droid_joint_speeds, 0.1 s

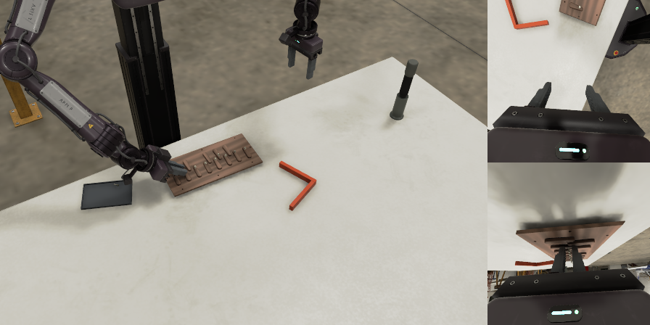R joints 39 43 -90 75 -25 20 23, 395 -97 35, 3 73 -68, -100 4 0, 12. L joints 103 71 -122 115 -70 -5 52, 390 328 253, 0 0 -100, -98 -17 0, 68. Torso joints 882. Base. Camera 1350 -430 1148, -59 34 -74, 50 86 0

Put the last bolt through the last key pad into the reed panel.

[0.06, 0.20, 0.06, 0.35, -0.08, -0.13, 0.09, 0.89, 0.00, 0.00, 0.00, 0.00, 0.00, 0.00, 0.00, 0.38, 0.000, 0.000, 0.000, 0.00]
